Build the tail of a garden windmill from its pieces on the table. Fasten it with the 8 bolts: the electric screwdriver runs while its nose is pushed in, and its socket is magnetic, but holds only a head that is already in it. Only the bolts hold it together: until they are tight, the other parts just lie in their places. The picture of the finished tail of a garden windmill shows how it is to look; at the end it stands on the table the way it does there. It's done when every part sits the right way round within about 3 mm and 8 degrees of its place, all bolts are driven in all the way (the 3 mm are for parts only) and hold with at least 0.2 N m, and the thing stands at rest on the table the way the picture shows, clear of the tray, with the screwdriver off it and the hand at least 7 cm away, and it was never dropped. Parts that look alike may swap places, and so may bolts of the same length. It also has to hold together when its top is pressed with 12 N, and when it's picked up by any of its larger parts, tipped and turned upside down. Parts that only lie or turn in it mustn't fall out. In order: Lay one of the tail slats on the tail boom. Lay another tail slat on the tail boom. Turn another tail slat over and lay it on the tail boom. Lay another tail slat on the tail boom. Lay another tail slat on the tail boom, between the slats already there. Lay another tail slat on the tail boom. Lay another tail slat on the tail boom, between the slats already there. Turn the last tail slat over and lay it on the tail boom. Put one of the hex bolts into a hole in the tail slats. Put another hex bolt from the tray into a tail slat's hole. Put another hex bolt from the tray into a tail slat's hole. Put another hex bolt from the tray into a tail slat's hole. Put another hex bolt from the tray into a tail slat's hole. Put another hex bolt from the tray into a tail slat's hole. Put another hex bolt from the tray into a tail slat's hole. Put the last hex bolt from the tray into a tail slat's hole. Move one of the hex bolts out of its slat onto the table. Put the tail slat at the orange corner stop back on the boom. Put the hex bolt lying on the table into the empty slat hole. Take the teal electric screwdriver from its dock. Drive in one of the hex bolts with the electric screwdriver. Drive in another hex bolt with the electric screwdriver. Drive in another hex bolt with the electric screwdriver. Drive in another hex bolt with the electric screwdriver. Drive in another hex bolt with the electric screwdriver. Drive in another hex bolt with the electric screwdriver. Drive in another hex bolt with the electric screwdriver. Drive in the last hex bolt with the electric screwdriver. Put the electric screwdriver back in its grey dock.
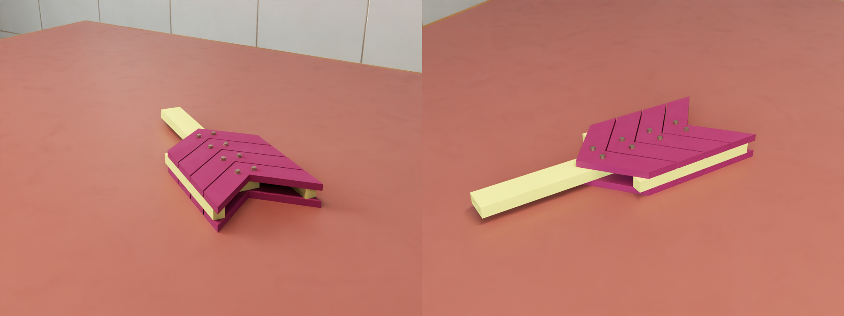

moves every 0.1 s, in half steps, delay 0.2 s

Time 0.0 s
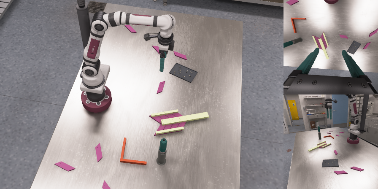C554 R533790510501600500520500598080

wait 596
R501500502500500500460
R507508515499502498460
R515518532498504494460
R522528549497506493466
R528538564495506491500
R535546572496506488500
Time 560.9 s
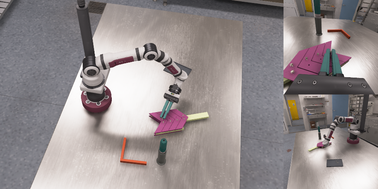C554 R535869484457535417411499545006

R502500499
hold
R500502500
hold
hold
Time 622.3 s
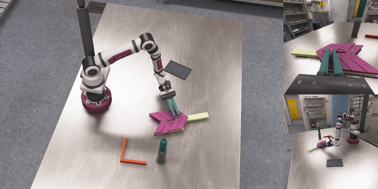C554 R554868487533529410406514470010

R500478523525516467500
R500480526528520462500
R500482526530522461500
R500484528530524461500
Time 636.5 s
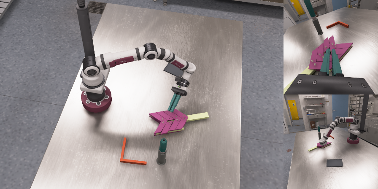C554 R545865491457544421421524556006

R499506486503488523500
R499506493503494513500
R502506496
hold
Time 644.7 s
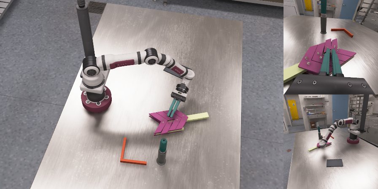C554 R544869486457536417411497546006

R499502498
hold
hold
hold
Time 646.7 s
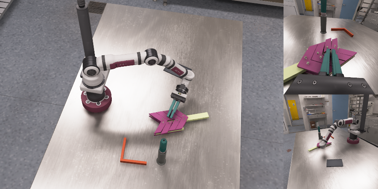C554 R544870485456536417411497546006

R500500500500500500500
hold
hold
hold
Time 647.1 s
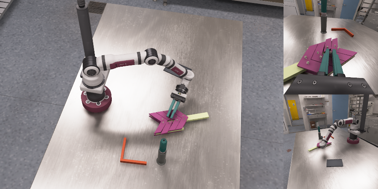C554 R544870485457536417411497545010

hold
hold
hold
hold
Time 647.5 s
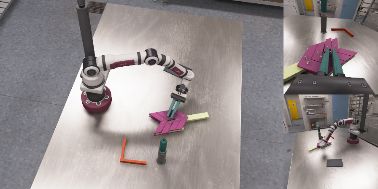C554 R544870485457536417411497545010

hold
hold
hold
hold
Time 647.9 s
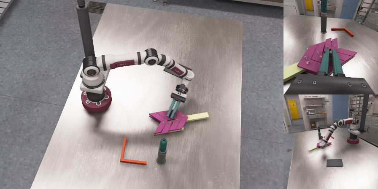C554 R544870485457536417411497545010

hold
hold
hold
hold
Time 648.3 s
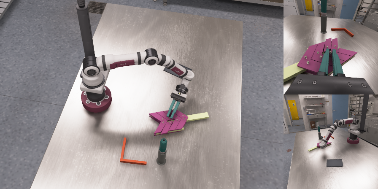C554 R544870485457536417411497545010

hold
hold
hold
hold
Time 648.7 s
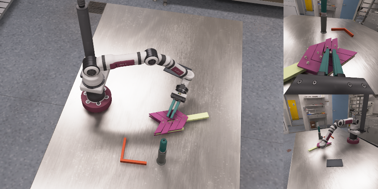C554 R544870485457536417411497545010

hold
hold
hold
hold
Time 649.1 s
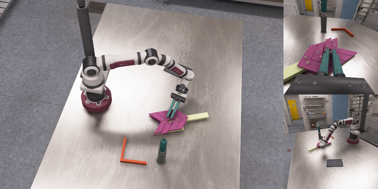C554 R544870485457536417411497545010

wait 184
R501496502
R504490505499500498504
R504482505499504493500
R502478503498508484500
R500480500495512471500
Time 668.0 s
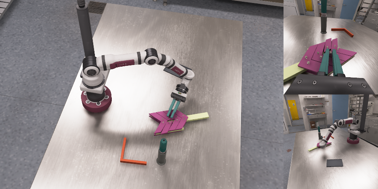C554 R545869486457536417411498545010

R499480498494516461500
R498480497494520454500
R499482496494524451500
R499484496494526451500
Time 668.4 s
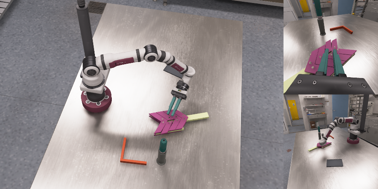C554 R545865486458542419416517552014

R498486497495528453500
R499486496495530453500
R499486493494532454500
R498488494495532455500
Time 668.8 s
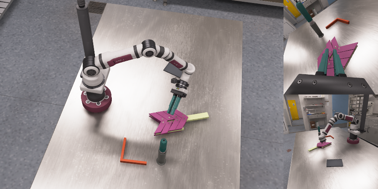C554 R545861485461554425439547564014

R498490497495532455500
R498492497496534457500
R498492494498536458500
R501494494498538458500
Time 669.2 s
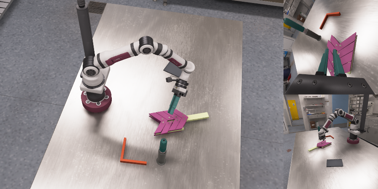C554 R545858484465565432481566573014

R502494493498538458500
R499496493499538460500
R498496491500540462500
R499496493500542462500
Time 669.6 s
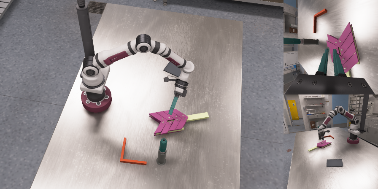C554 R545857482469573439517567572014

R501498494501542463500
R499500496501544466500
R498502494501544466500
R498502494502544468500
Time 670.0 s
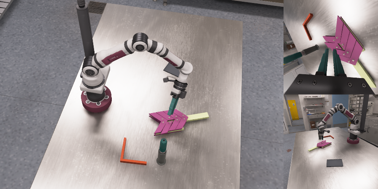C554 R545856480474581448557556560014

R499502496503546469500
R500504497505548471500
R499508496505548471500
R499508496504548473500
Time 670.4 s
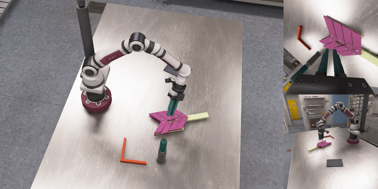C554 R544856479479588458585538536014

R499508496506548475500
R500510497508550475500
R500510497507550477500
R500510497508550478500
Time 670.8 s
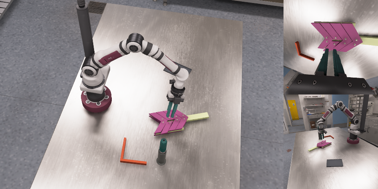C554 R544858478484593468598518503014

R499512496509550480500
R498514497511552481500
R499516498510552484500
R500516497510552484500
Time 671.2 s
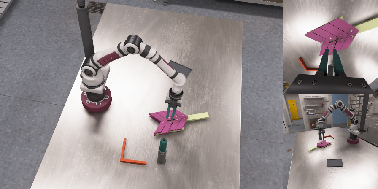C554 R544861477489597479594503466014

R500518497512552486500
R499520498513550487500
R499520498512548490500
R500516500509540493500
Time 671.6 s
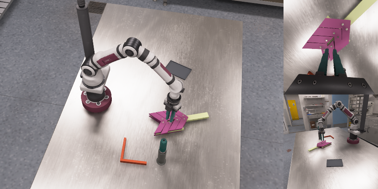C554 R543864477495599490573497432014

R499512498506528495500
R499506498505514496500
R500502500
R500500500500500500500
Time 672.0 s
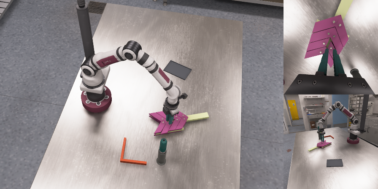C554 R543868476499600499549499413014

hold
hold
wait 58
R501506502
R502514503
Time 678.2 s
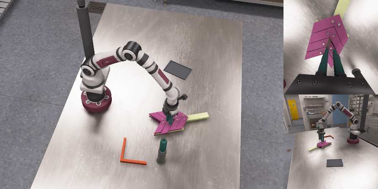C554 R543868476500600499548500412014

R502516503
R503512500
R502508499
R500506500
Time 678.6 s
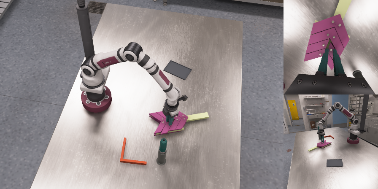C554 R543871477500600499548500412014

R500504500
hold
R500500500500500500486
hold
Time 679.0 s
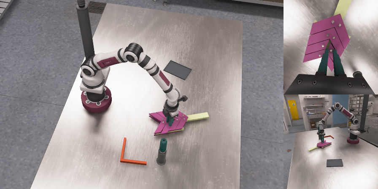C554 R544872477500600499548500412014

hold
hold
hold
hold
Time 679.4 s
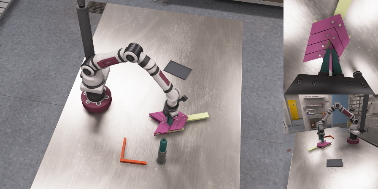C554 R544872477500600499548500412006

hold
hold
hold
R500502500
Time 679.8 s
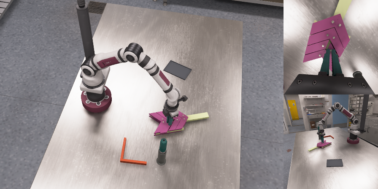C554 R544872477500600499548500412006

hold
hold
hold
hold
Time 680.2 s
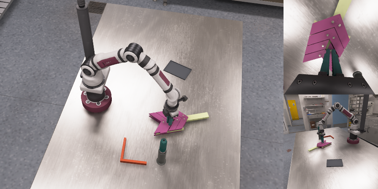C554 R544872476500600499548500412006

hold
hold
hold
R500500500
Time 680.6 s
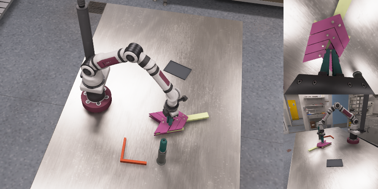C554 R544872476500600499548499412006

hold
R500498500
hold
R500496500
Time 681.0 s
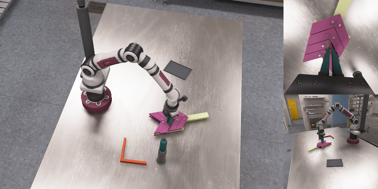C554 R544872476500600499548500412006

R500496500
hold
R500498500
hold
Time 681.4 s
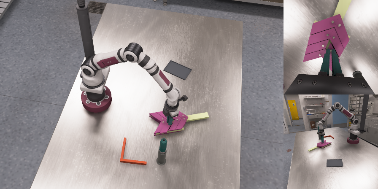C554 R544871476500600499548500412006

hold
hold
hold
hold
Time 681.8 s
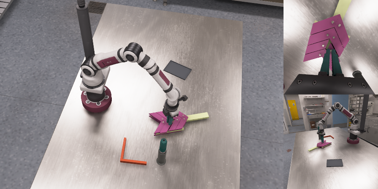C554 R544871476500600499548500412006

hold
hold
hold
hold
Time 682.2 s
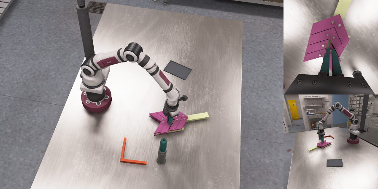C554 R544871476500600499548500412006

hold
hold
hold
hold
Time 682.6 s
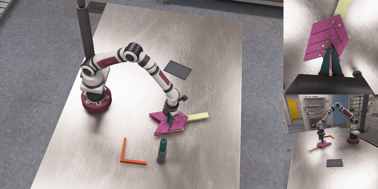C554 R544871476500600499548500412006

hold
hold
hold
hold
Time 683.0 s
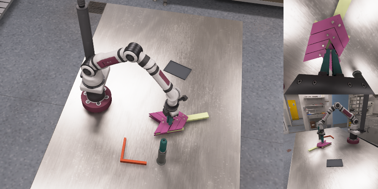C554 R544871476500600499548500412006

hold
hold
hold
hold
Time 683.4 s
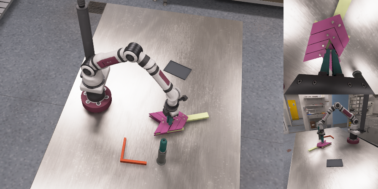C554 R544871476500600499548500412006

hold
hold
hold
hold
